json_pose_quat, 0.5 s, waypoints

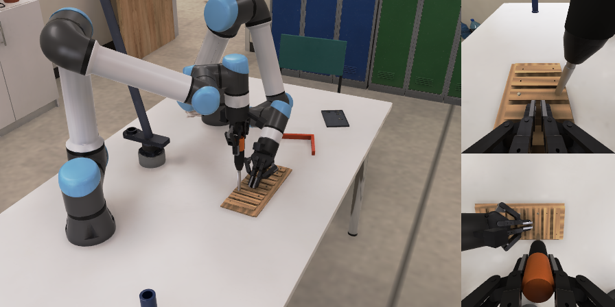R 390 -49 194, 3 0 -100, -2 -100 0, 32. L 428 -7 40, -1 -77 -64, -100 2 0, 8. Camera 1014 -1300 1013, -40 76 -52, 89 45 -2
{"right": {"position": [0.390, -0.049, 0.194], "rotation": [0.001, 1.000, -0.010, 0.013], "gripper": 0.032}, "left": {"position": [0.428, -0.007, 0.040], "rotation": [0.302, 0.634, -0.647, 0.297], "gripper": 0.008}}

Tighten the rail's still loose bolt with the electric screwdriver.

{"right": {"position": [0.390, -0.050, 0.188], "rotation": [-0.002, 1.000, -0.011, 0.012], "gripper": 0.015}, "left": {"position": [0.428, -0.008, 0.032], "rotation": [0.301, 0.634, -0.650, 0.293], "gripper": 0.009}}
